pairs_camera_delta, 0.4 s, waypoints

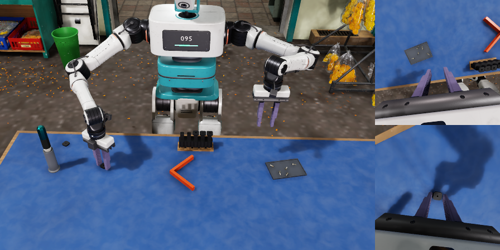R -354 166 1471, -1 77 64, 86 34 -39, 36. L 312 -9 1398, -1 78 63, -100 -3 2, 41. Base. Camera 1082, 1 -77 -64

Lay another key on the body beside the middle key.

R: position x=+0 y=+6 z=+4 | base forward=+0 left=+0 turn_left=+0.0
